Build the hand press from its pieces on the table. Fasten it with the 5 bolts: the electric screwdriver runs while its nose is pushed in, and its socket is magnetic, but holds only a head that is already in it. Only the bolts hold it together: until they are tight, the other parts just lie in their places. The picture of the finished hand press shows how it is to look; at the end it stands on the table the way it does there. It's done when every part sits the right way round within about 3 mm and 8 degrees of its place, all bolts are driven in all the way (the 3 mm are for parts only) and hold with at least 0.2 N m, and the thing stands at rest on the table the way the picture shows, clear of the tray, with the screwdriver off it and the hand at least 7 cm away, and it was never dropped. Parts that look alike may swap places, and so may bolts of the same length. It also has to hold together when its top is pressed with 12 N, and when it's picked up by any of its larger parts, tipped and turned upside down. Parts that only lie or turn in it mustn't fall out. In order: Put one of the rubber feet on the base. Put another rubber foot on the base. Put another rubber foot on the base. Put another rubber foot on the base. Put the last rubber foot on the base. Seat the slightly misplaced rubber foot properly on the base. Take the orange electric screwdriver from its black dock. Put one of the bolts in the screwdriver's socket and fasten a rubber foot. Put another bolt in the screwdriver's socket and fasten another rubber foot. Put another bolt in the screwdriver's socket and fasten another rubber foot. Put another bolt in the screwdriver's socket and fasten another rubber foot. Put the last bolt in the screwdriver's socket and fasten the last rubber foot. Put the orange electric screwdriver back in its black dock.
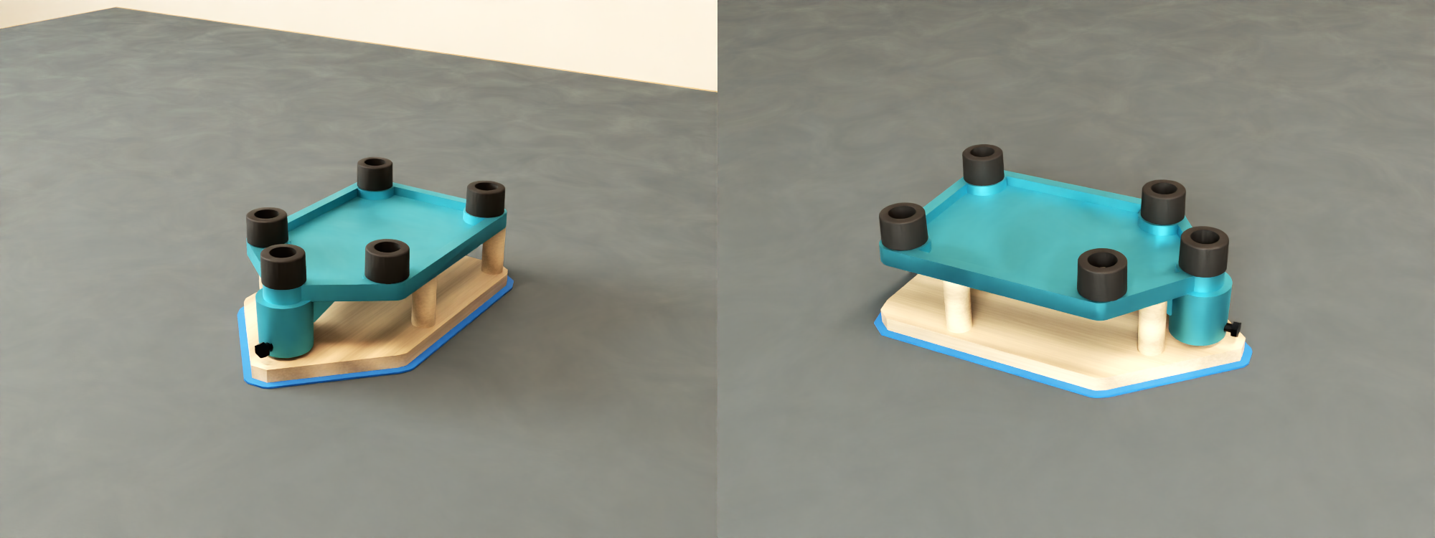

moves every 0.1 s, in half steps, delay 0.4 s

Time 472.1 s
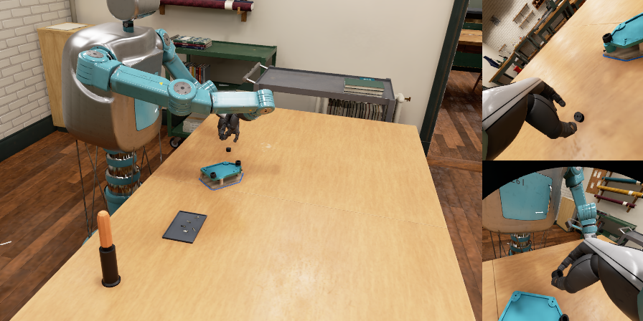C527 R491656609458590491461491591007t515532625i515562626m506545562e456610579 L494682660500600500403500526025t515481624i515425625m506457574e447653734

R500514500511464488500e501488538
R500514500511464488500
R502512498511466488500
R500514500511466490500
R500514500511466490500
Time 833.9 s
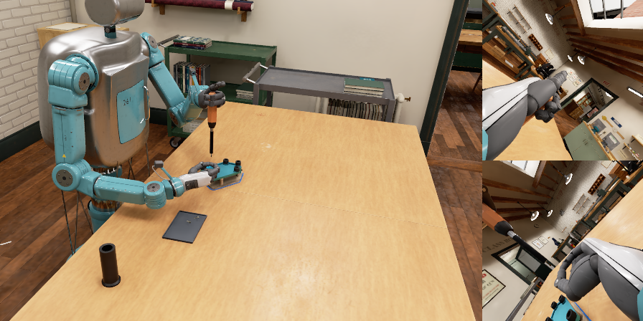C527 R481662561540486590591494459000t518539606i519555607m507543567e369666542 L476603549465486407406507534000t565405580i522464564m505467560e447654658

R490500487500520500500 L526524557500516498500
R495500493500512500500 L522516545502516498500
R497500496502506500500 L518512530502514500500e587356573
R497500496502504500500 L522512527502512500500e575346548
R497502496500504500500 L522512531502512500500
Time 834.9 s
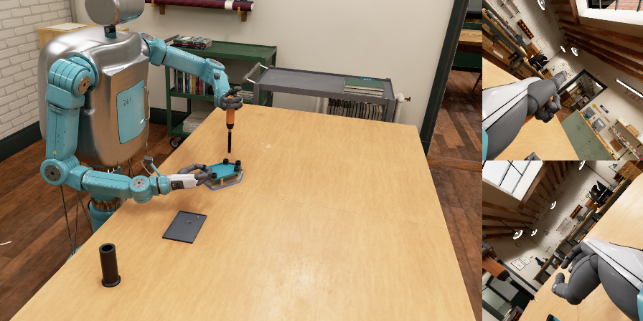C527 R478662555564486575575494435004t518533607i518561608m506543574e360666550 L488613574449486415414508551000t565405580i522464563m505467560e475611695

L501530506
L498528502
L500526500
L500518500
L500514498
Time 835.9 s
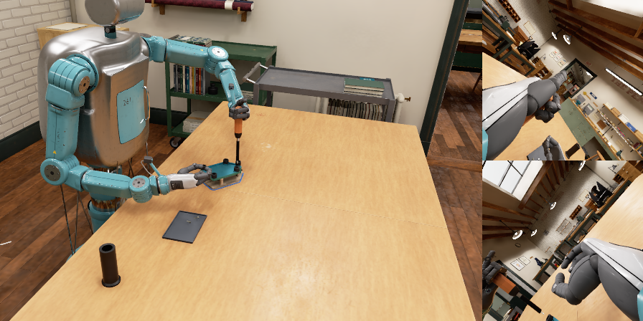C527 R478662555564486575575494435004t518533607i518561608m506543574e360666550 L492626583436487424423509564000t565405580i522464563m505467560e477607692

hold
hold
hold
hold
hold
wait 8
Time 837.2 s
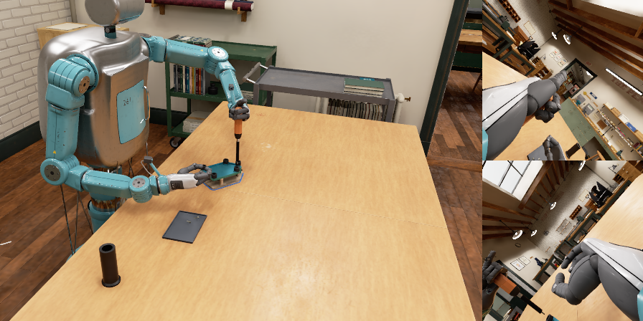C527 R478662555564486575575494435004t518533607i518561608m506543574e360666550 L492626582436487424423509563000t565405580i522464563m505467560e477607692

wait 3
L500500500
L500502500
L498504500
L498506502
L498508502
L500510502
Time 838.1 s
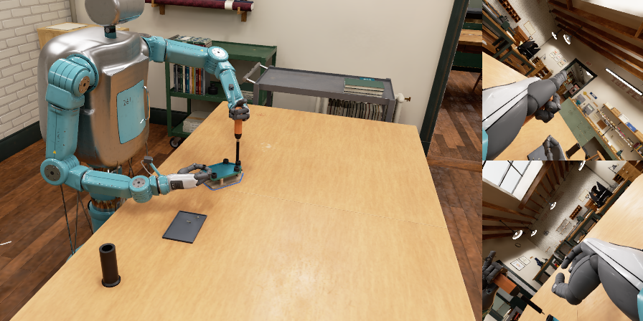C527 R478662555564486575575494435004t518533607i518561608m506543574e360666550 L492626582436487424423509563000t565405580i522464563m505467560e477607692

L500512500
L500512500
L498508500
L498504500
L500504498
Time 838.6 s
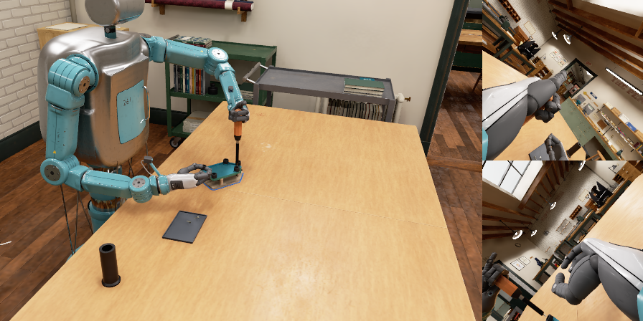C527 R478662555564486575575494435004t518533607i518561608m506543574e360666550 L492628583436487424423509563000t565405580i522464563m505467560e477608692

hold
L500500500
hold
hold
hold
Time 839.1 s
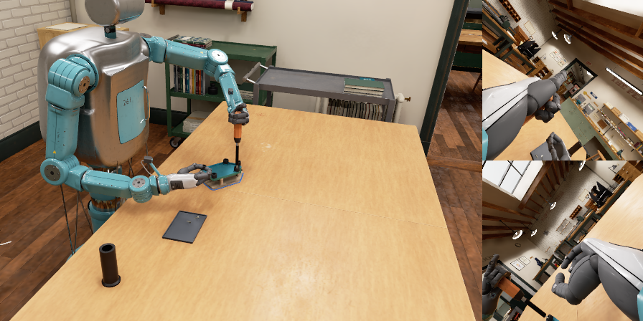C527 R478662555564486575575494435004t518533607i518561608m506543574e360666550 L492630583436487424423509564000t565405580i522464563m505467560e477609691

hold
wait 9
L500502500
hold
L498504498
hold
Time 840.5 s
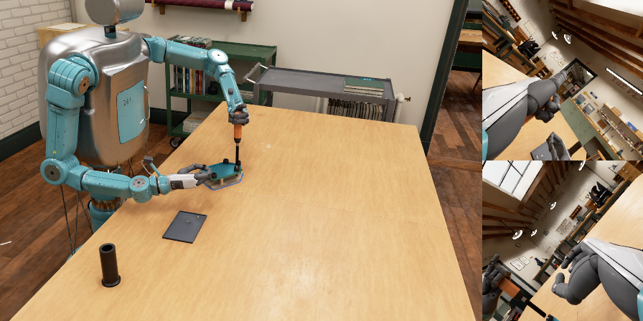C527 R478662555564486575575494435004t518533607i518561608m506543574e360666550 L492630583436487424423509563000t565405580i522464563m505467560e477609691

L500504500
hold
L500504500
L500504500
L500504500
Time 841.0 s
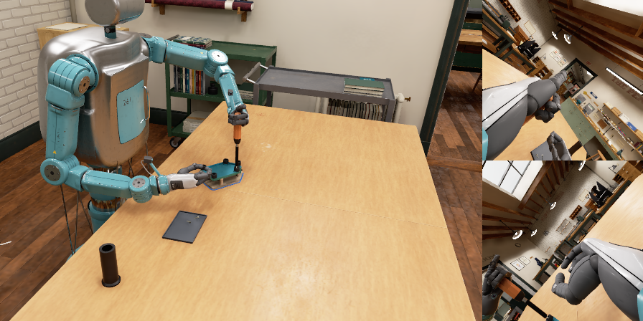C527 R478662555564486575575494435004t518533607i518561608m506543574e360666550 L492631583436487424423509563000t565405580i522464563m505467560e477610691

hold
L498502500
L498502500
hold
hold
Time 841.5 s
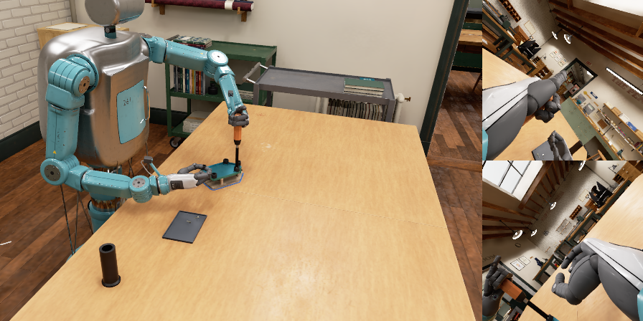C527 R478662555564486575575494435004t518533607i518561608m506543574e360666550 L492632583436487424423509563000t565405580i522464563m505467560e477610691

hold
hold
Le487532510
hold
hold
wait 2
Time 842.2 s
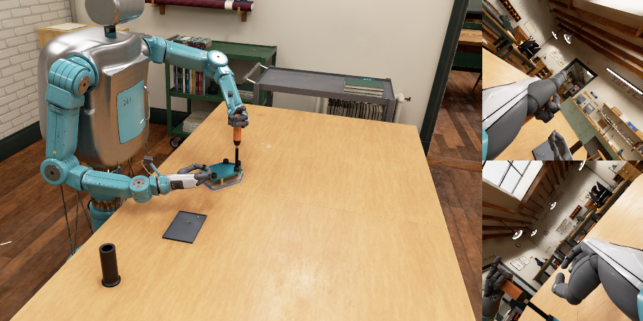C527 R478662555564486575575494435004t518533607i518561608m506543574e360666550 L491632582436487425424509564000t565405580i522464563m505467560e476613692

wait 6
L500500500
L500504500
L500508500
L500512500
L502514500
